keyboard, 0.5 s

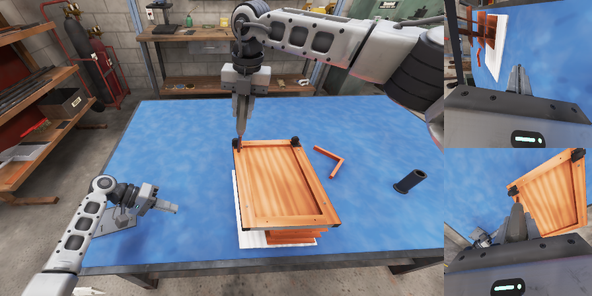R 56 275 415, 0 100 1, 98 0 -21, 29. L -156 538 263, 83 56 0, -56 83 -6, 2. Base. Head 0 45. Camera 1365, 0 71 71, 100 0 0

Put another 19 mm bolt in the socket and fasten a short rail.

R> x29 L> d43 r3 w10 k35 q18 l12
